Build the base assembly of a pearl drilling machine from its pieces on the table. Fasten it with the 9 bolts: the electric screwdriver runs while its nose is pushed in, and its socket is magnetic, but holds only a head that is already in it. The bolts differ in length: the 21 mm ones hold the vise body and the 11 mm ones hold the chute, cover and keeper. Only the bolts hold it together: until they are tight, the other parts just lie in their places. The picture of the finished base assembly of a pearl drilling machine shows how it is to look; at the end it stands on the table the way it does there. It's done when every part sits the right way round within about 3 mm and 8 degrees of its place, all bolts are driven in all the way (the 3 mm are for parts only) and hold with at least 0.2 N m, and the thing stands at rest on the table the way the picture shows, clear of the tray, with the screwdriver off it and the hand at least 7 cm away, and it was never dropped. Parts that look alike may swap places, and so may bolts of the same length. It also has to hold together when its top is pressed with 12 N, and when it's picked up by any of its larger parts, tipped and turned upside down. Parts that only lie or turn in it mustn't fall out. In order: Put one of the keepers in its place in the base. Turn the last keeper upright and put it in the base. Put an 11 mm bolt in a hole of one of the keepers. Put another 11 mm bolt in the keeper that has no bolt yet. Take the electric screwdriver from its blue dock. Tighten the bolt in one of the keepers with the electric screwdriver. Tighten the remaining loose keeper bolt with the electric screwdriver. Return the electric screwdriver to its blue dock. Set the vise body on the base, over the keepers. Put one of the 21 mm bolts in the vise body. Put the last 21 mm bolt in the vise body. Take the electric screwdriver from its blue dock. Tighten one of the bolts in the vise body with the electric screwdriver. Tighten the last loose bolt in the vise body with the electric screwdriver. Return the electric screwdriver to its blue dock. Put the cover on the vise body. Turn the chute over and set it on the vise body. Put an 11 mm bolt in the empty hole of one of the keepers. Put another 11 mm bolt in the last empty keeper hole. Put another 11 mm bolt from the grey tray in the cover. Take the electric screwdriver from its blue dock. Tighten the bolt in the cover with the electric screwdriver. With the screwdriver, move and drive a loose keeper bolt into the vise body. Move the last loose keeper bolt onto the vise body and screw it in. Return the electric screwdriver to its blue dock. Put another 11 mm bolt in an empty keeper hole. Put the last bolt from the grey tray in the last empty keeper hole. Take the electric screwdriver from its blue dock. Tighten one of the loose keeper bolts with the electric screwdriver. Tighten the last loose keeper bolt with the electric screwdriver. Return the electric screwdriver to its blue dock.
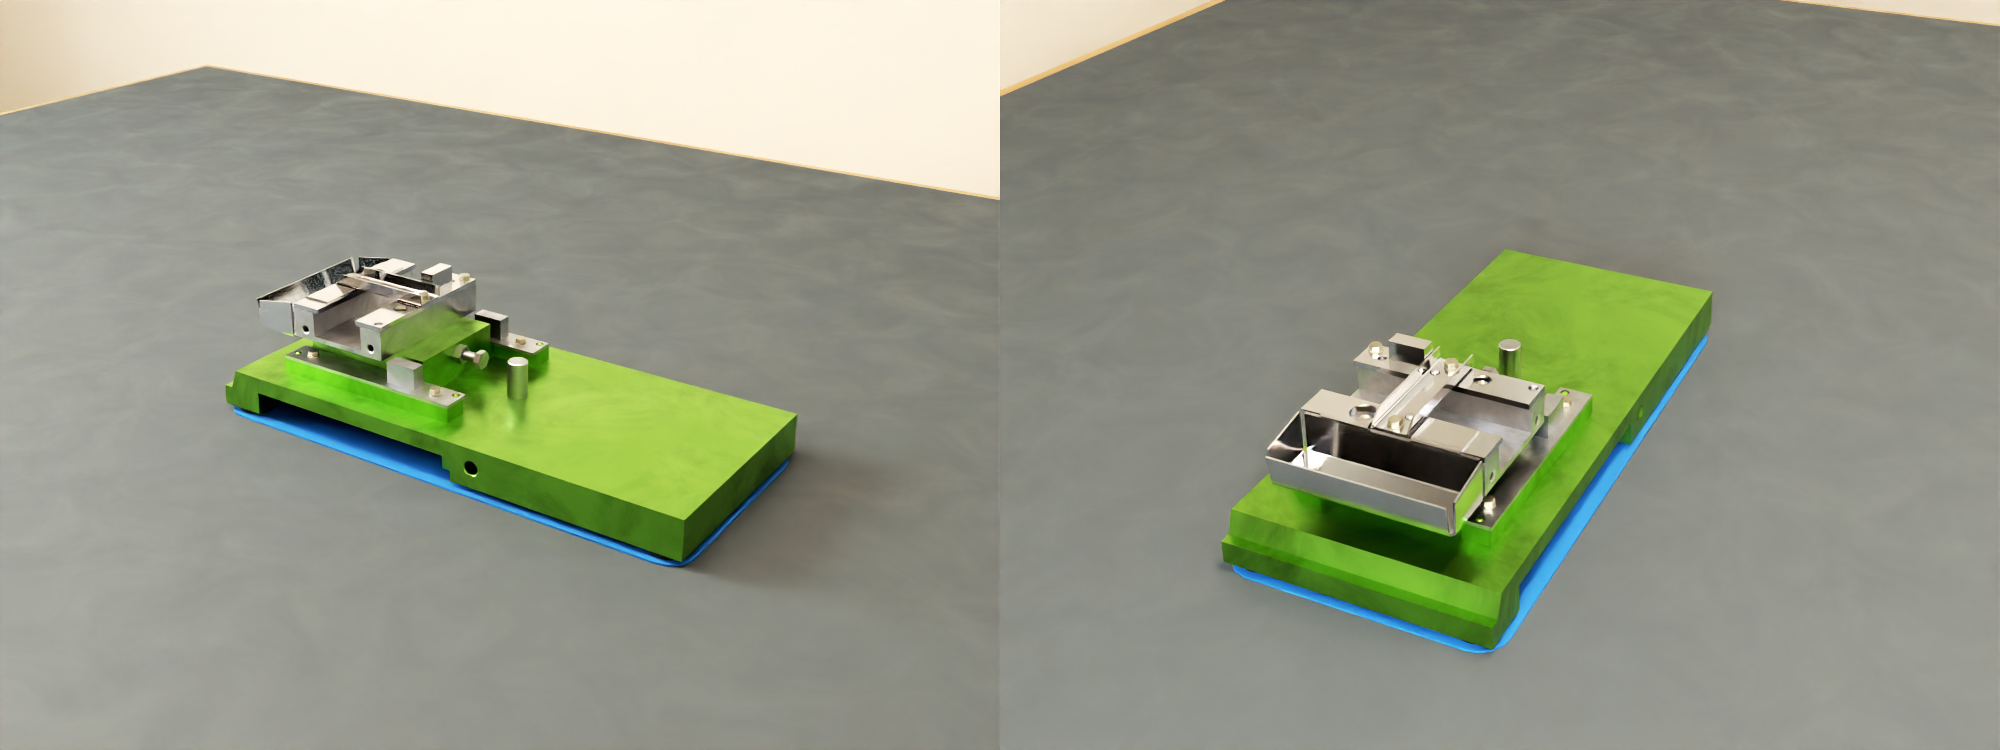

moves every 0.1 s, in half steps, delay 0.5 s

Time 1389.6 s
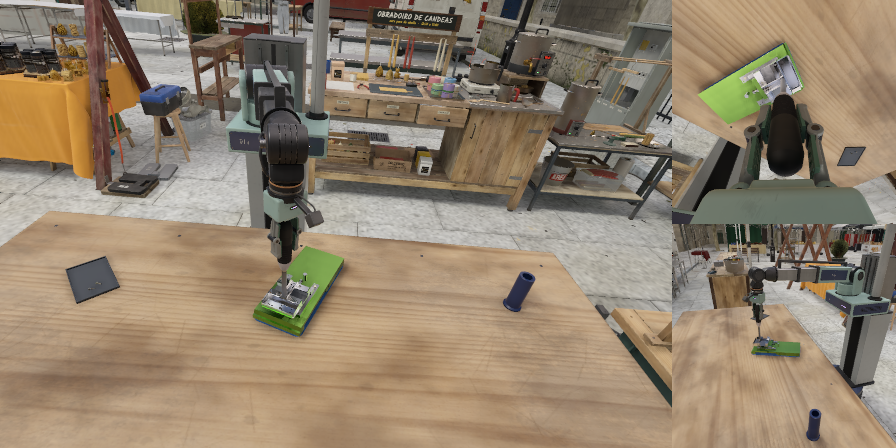C535 R482614391498600498427497432031e478560416

R500510498
hold
hold
hold
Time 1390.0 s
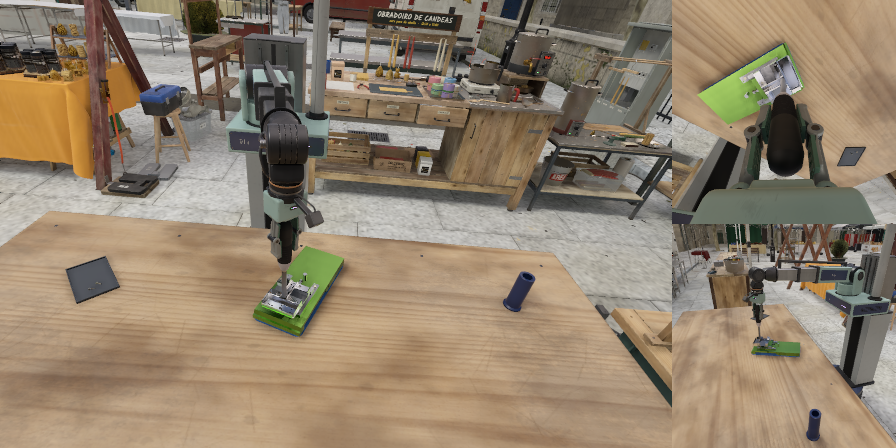C535 R482614391498600498427497432031e478560416

hold
hold
hold
R500510500
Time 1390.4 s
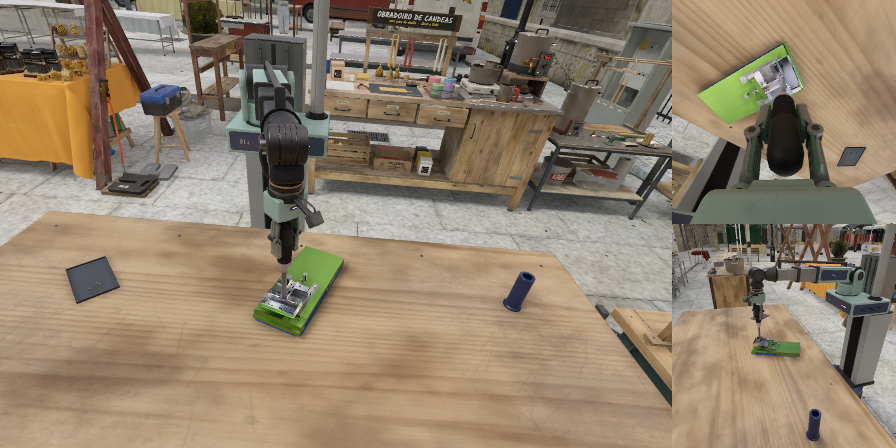C535 R482614391498600498427497432031e478560416

hold
hold
hold
hold
